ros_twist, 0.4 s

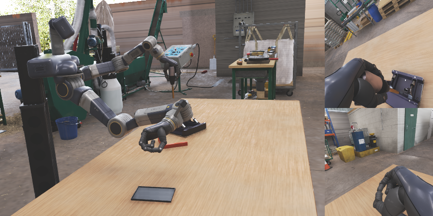R 353 -685 183, -25 -70 -67, -96 12 24, 0, tips 18 40 106, 19 53 107, 7 43 68, -10 41 60, -21 41 55. L 631 42 325, 1 1 -100, -98 17 -1, 27, tips 14 -24 125, 23 -66 125, 6 -65 125, -10 -43 56, -21 -42 51. Base. Camera 183 -1668 580, 21 95 -23, 97 -23 -6

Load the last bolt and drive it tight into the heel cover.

right_twist: {linear: {x: 0.115, y: 0.052, z: 0.167}, angular: {x: -0.33, y: 0.78, z: 0.66}}
right_gripper: {position: 0.000}
right_thumb: {thumb_x: 0.000, thumb_y: 0.000, thumb_z: 0.000}
right_index: {index_x: 0.000, index_y: 0.000, index_z: 0.000}
right_middle: {middle_x: 0.000, middle_y: 0.000, middle_z: 0.000}
right_ring: {ring_x: 0.000, ring_y: 0.000, ring_z: 0.000}
right_little: {little_x: 0.000, little_y: 0.000, little_z: 0.000}
left_twist: {linear: {x: 0.000, y: 0.000, z: 0.000}, angular: {x: 0.00, y: 0.00, z: 0.00}}
left_gripper: {position: 0.012}
left_thumb: {thumb_x: 0.000, thumb_y: 0.000, thumb_z: 0.000}
left_index: {index_x: 0.000, index_y: 0.000, index_z: 0.000}
left_middle: {middle_x: 0.000, middle_y: 0.000, middle_z: 0.000}
left_ring: {ring_x: 0.000, ring_y: 0.000, ring_z: 0.000}
left_little: {little_x: 0.000, little_y: 0.000, little_z: 0.000}
cmd_vel: {linear: {x: 0.000, y: 0.000}, angular: {z: 0.000}}
